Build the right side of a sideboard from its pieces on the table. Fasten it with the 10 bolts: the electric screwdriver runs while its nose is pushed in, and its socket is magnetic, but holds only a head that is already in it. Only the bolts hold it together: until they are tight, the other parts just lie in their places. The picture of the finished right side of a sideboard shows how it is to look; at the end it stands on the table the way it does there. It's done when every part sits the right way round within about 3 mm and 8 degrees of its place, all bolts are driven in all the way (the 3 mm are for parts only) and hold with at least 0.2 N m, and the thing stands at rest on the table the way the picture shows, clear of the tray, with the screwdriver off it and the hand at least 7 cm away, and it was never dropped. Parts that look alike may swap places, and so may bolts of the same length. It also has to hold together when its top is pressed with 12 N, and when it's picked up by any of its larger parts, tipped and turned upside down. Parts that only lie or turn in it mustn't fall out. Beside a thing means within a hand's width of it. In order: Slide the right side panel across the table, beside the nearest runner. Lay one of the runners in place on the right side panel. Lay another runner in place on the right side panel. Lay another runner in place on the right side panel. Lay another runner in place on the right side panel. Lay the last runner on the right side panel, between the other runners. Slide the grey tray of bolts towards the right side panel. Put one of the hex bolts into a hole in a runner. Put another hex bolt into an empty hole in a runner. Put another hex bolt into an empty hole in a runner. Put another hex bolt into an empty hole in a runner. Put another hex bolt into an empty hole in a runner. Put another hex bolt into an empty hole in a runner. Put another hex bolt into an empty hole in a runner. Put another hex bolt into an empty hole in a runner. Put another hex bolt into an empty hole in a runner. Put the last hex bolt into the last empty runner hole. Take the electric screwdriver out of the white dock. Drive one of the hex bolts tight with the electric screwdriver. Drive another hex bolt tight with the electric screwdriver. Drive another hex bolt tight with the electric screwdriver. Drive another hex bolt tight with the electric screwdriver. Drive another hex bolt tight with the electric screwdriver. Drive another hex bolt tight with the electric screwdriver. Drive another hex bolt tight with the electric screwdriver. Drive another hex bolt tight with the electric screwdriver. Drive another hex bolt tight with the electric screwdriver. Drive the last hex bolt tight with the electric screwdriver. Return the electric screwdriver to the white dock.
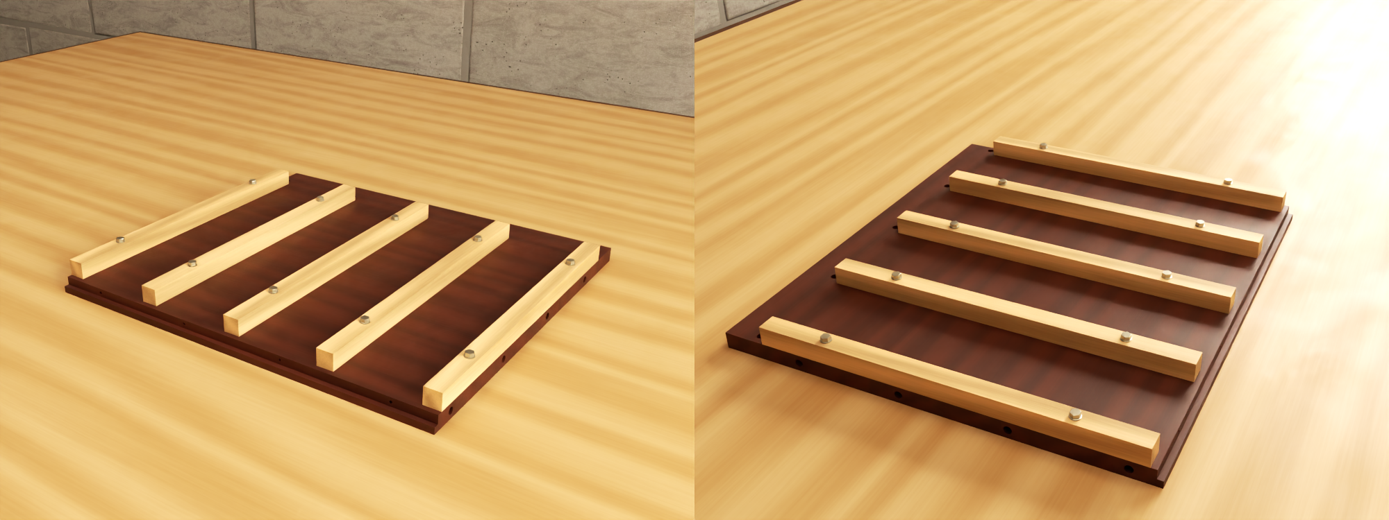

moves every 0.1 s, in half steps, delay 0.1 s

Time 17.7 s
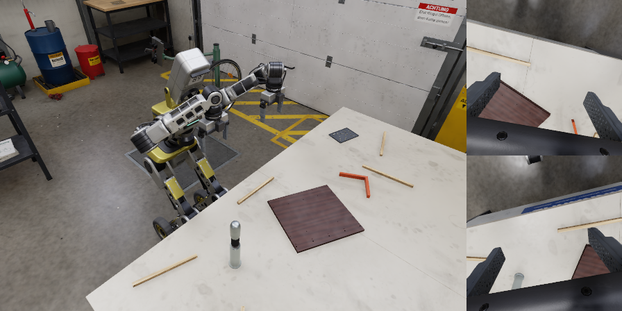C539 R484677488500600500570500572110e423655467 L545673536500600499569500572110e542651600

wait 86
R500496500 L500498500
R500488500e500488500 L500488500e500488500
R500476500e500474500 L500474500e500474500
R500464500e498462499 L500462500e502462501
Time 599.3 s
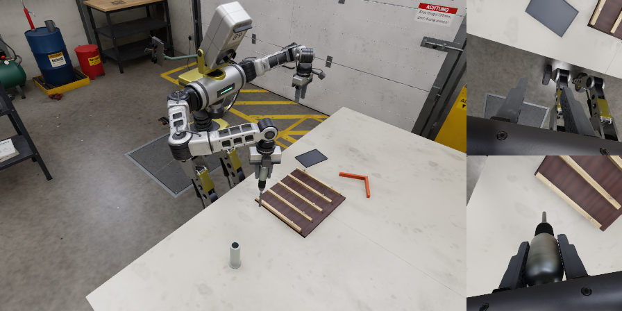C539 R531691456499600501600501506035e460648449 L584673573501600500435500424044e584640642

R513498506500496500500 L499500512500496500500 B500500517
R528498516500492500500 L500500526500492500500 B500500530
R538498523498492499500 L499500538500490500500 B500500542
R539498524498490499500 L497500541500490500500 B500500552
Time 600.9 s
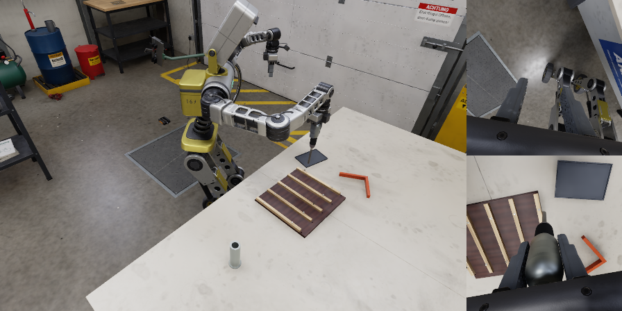C539 R595691526499600500569501572035e544647476 L554673648500600500503500400044e510644699

R484498458500510500500 L524500470500510500500 B500500515
R483498457500510500500 L525500469500510500500
R483498460500508500500 L523500472500508500500
R487498470500506500500 L518500481500506500500
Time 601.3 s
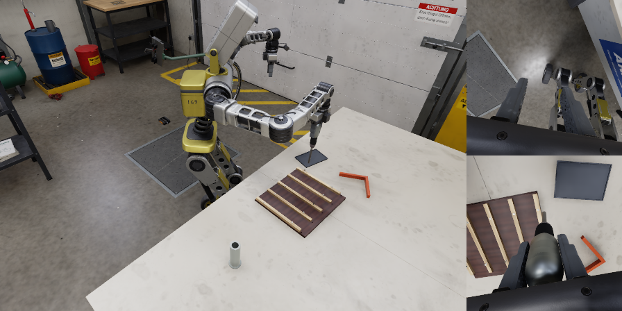C539 R594691524500600500570500571035e545648473 L555673646500600500502500400044e511642698

R493498486500504500500 L508500491500504500500
R496498495 L502500497
R498498499
L500500500
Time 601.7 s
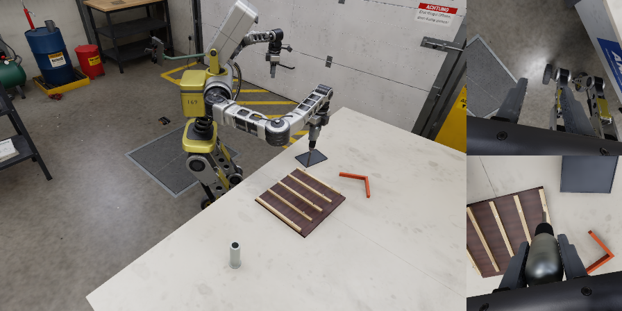C539 R592691519500600500573500569035e542648469 L557673644500600501499501400044e514641697

hold
hold
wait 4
R500502500
R500514500
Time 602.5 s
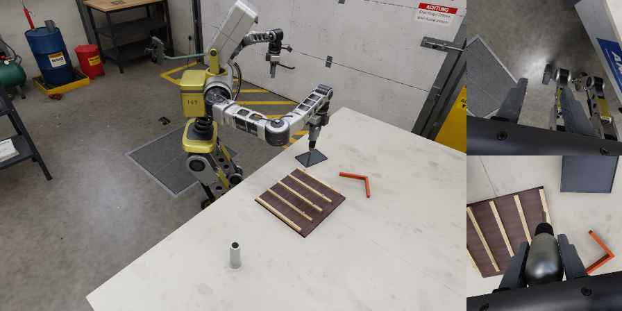C539 R592691519500600500573500569035e542648469 L557673644500600501499501400044e514641697

R500528500
R499532502
R499528502
R500514500
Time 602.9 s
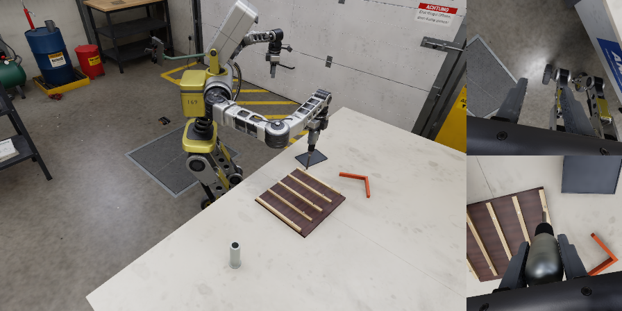C539 R592697520500600500573500569035e542650469 L557673644500600501499501400044e514641697

hold
hold
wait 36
R499498502
R497500505
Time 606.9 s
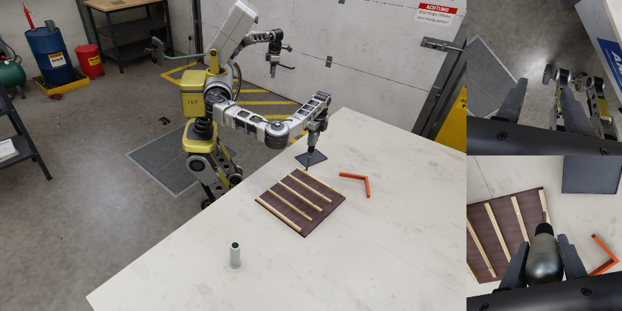C539 R592698519500600500573500569035e542651469 L557673644500600501499501400044e514641697

R494500513
R493502514
R494502513
R497502508
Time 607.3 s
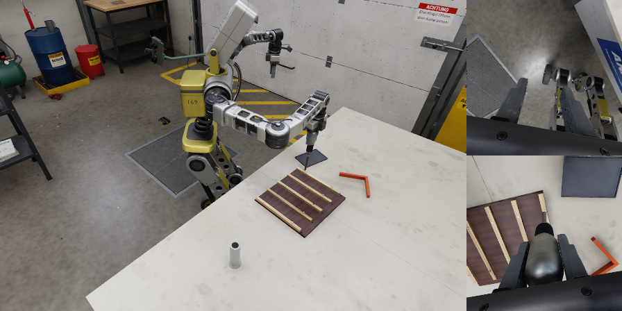C539 R591699522500600500573500569035e542651469 L557673644500600500499500400044e514641697

hold
hold
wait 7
R499500497
R499504497
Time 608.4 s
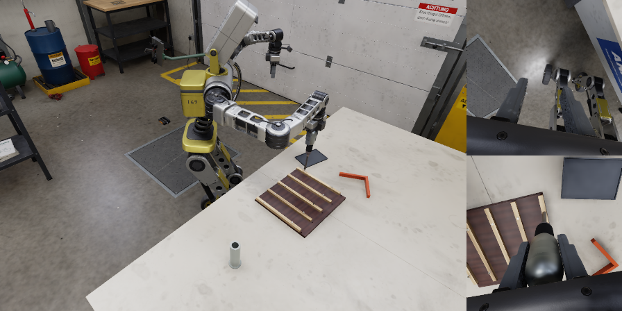C539 R591699522500600500573500569035e543652470 L557673644500600501499501400044e514641697

R499512497
R497526498
R493536496
R497522498
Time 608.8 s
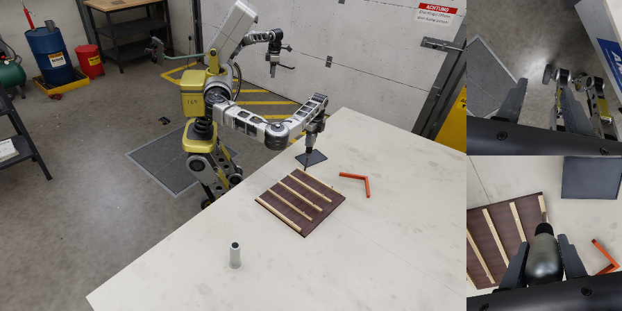C539 R591702522501600500573499569035e542653469 L557673644500600500499500400044e514641697

R500514500
R500512500
R498510499
hold
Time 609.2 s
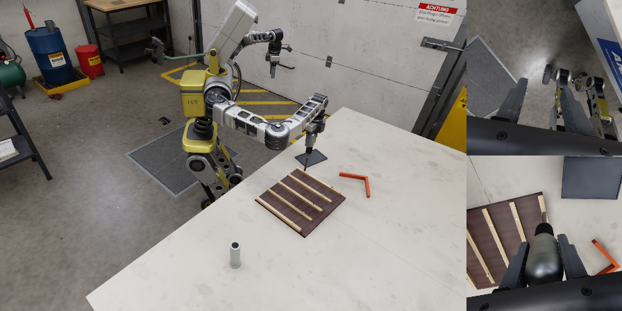C539 R591702522500600500573500569035e542653469 L557673644500600500499500400044e514641697

hold
hold
hold
hold
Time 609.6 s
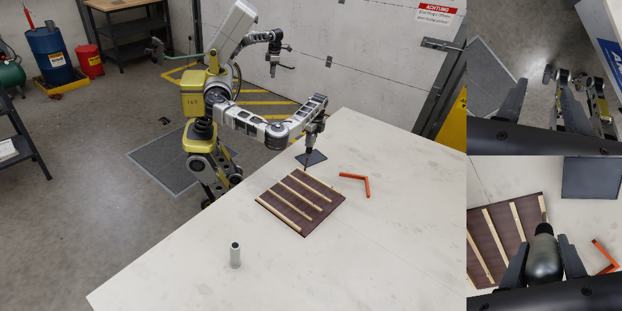C539 R591702522500600500573500569035e542653469 L557673644500600500499500400044e514641697

hold
hold
R498512499
R497512498
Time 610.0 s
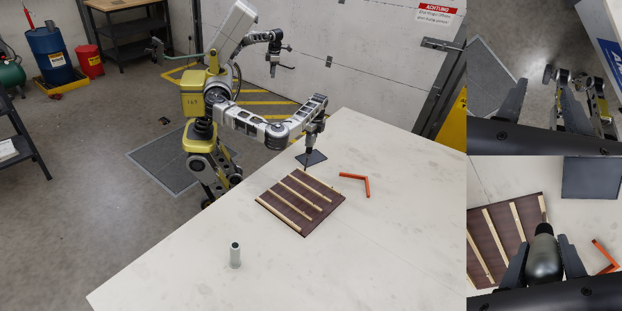C539 R591702522500600500573500569035e542653469 L557673644500600500499500400044e514641697

R497512498
hold
hold
hold
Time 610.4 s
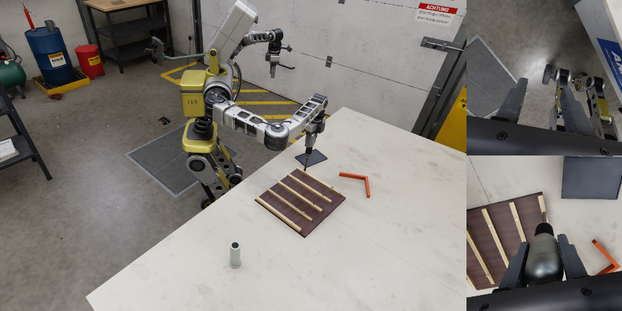C539 R591702522501600500573499569035e542653469 L557673644500600500499500400044e514641697

R497512498
hold
hold
R498512499
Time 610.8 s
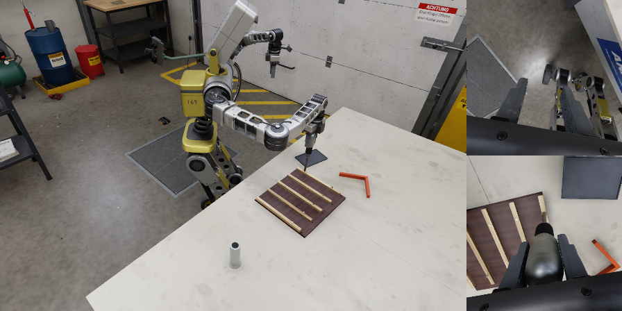C539 R591702522501600501573499569035e542653469 L557673644500600500499500400044e514641697

hold
hold
hold
hold
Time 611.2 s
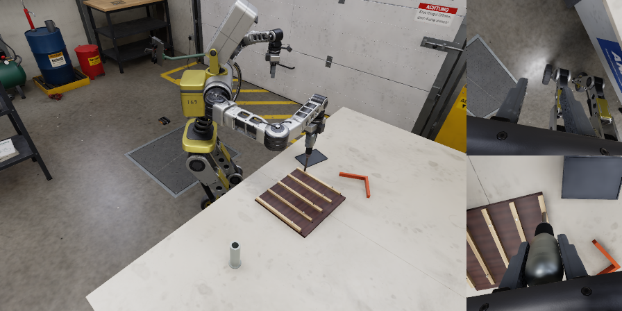C539 R591702522501600501573499569035e542653469 L557673644500600500499500400044e514641697

hold
hold
R496512499
hold
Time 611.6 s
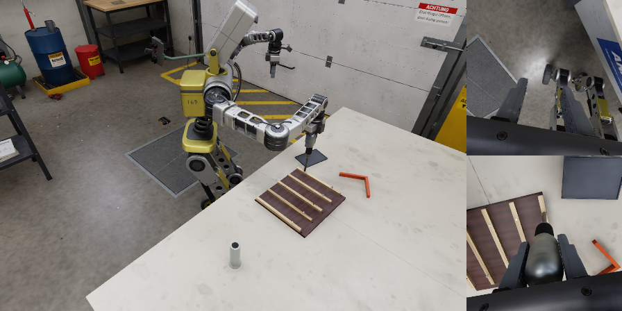C539 R591702522501600501573499569035e542653469 L557673644500600500499500400044e514641697

R497512498
hold
hold
hold
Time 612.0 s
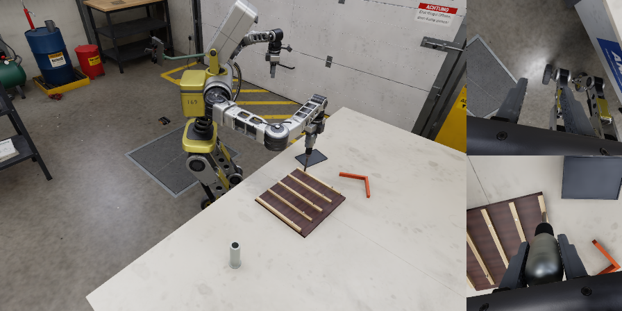C539 R591703522501600501573499569035e542654468 L557673644500600500499500400044e514641697

R497512498
hold
R497512501
hold
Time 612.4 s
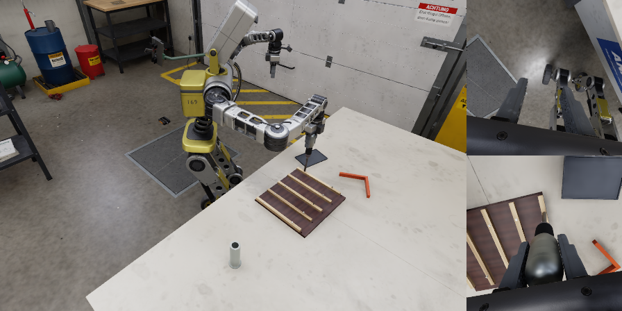C539 R591703522501600501573499569035e542654468 L557673644500600500499500400044e514641697

hold
R497512498
hold
hold
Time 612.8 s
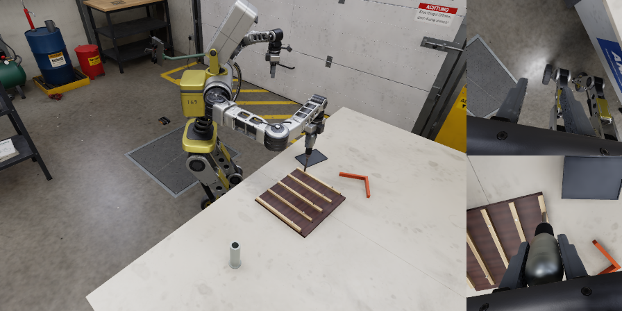C539 R591703522501600501573499569035e542654469 L557673644500600500499500400044e514641697

hold
R497512498
hold
R497514498
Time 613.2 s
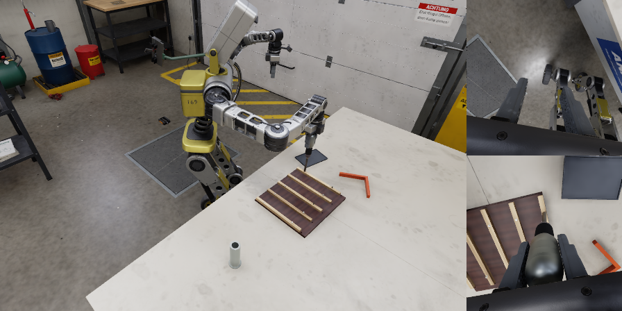C539 R591703522501600501572499569035e542654468 L557673644500600500499500400044e514641697

hold
hold
R496514499
hold
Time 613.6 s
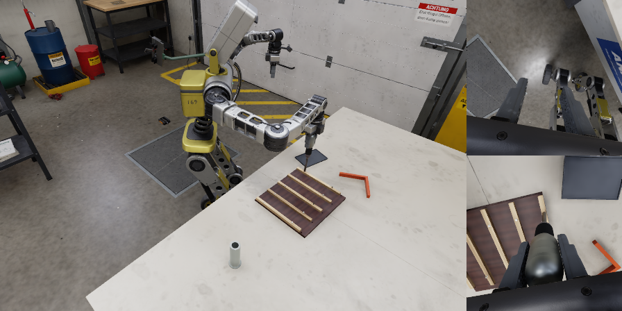C539 R591703522501600501573499569035e542654468 L557673644500600500499500400044e514641697

hold
hold
hold
hold
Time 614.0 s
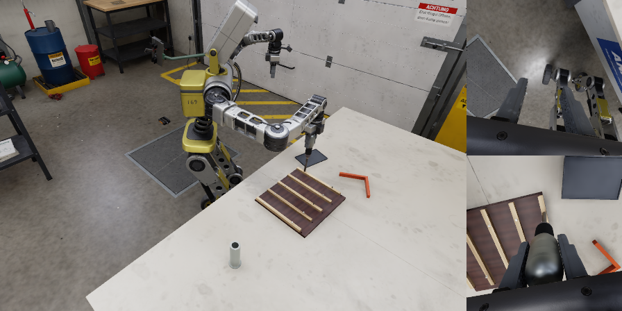C539 R591703522501600500573499569035e542654468 L557673644500600500499500400044e514641697

hold
hold
hold
hold
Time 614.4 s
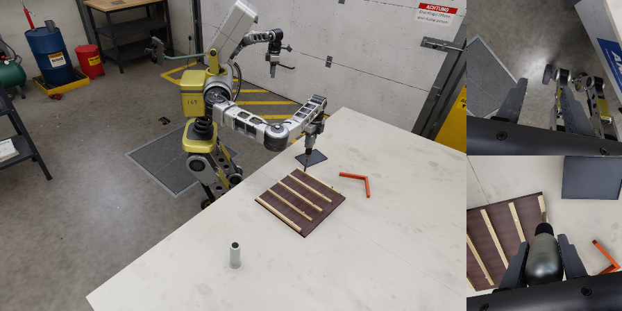C539 R591703522501600500573499569035e542654468 L557673644500600500499500400044e514641697

R498510499
R498502499
R500496500498498503500
R500496500499492502500
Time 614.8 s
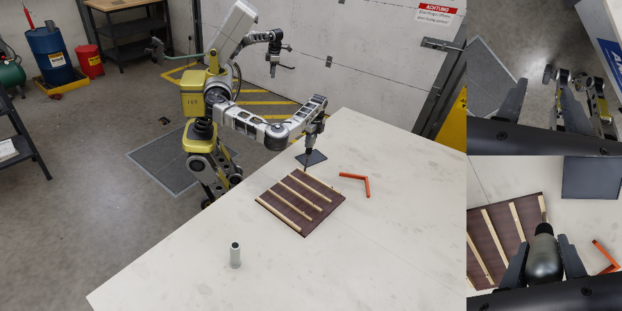C539 R591702522501600500573499569035e542654469 L557673644500600500499500400044e514641697

R500494500499490502500
R498486499
R501474498
R505464496
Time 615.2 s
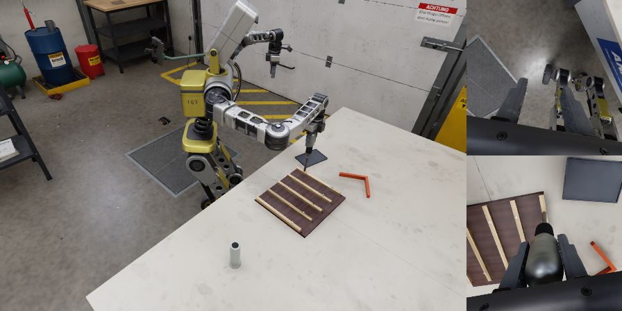C539 R591700522500600500569500572035e542652469 L557673644500600501499501400044e514641697

R517466485
R534482460500502500500
R550496439
R561502430500504500500
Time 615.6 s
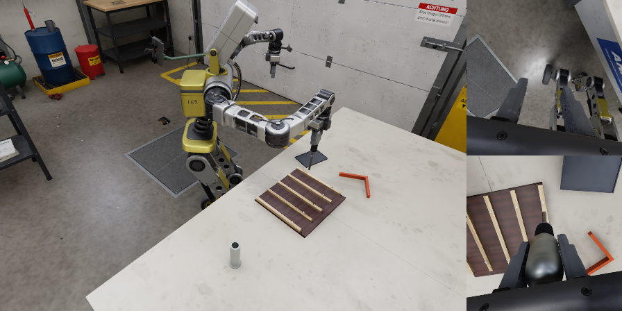C539 R596695516499600500570501572035e543650469 L557673644500600500499500400044e514641697

R563502429
R563502429498504499500
R561500433
R555500438499502497500
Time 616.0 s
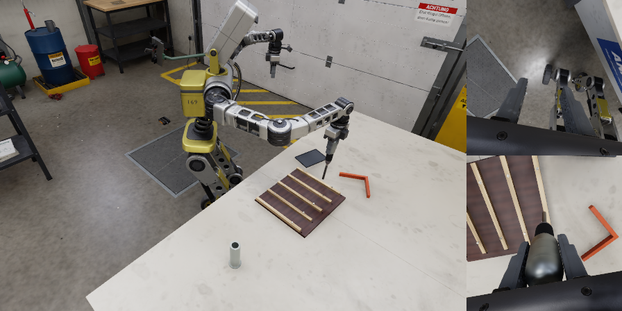C539 R610696500499600500572501570035e544650472 L557673644500600501499501400044e514641697

R545504450499502497500
R528510468
R514510486
hold
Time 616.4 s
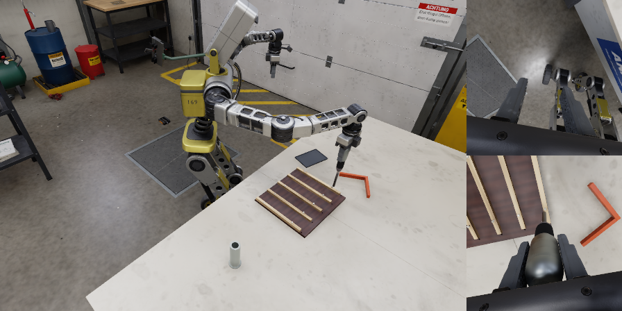C539 R618698491500600500573500569035e548650477 L558673644500600501499501400044e514641697

R503500499
hold
hold
hold
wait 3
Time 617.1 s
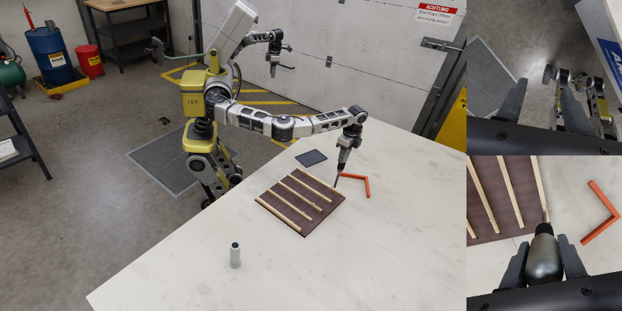C539 R619698491500600500573500569035e548650478 L557673644500600501499501400044e514641697

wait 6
R497498505
R493496510
R492498512
R493500510
R496500507
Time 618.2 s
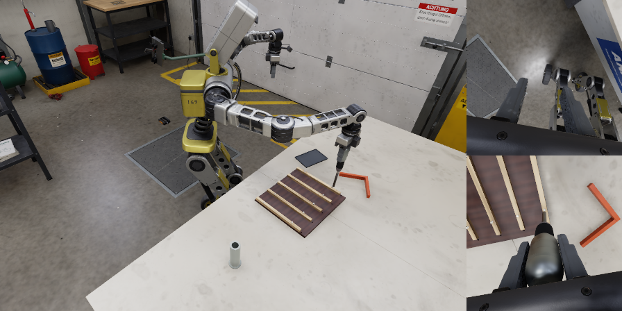C539 R618698493500600500572500569035e548650477 L557673644500600501499501400044e514641697

R498500503
hold
hold
R498498499
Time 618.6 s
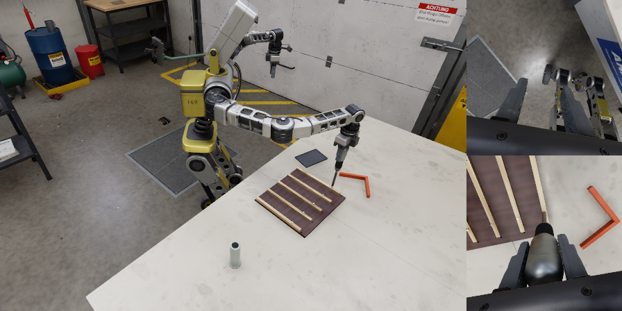C539 R617699494500600500572500569035e548650476 L557673644500600501499501400044e514641697

hold
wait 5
R500500500
R500504500
R498518499
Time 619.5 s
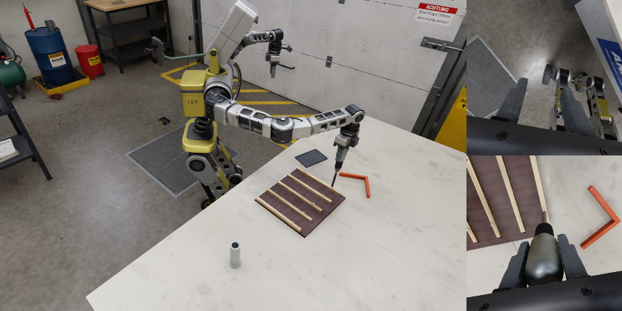C539 R617699493500600500573500569035e547650476 L557673644500600501499501400044e514641697

R496534499
R496530499
R499520497
R499512497
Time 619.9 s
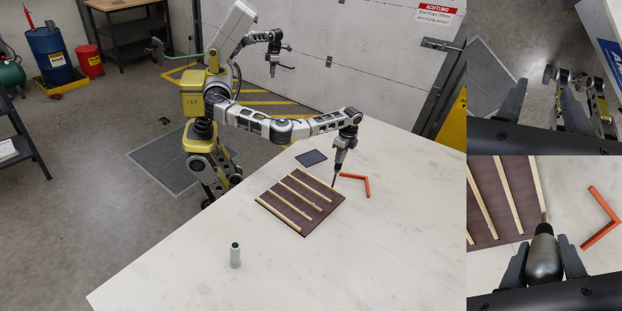C539 R617702494501600500573499569035e547652475 L557673644500600500499500400044e514641697

R499510497
hold
hold
hold
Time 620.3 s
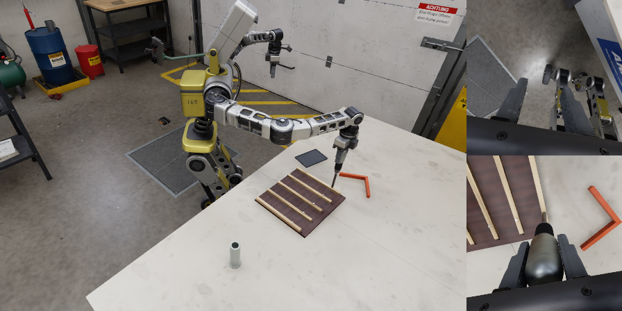C539 R617702494501600500572499569035e547652476 L557673644500600500499500400044e514641697

hold
hold
R498510499
hold
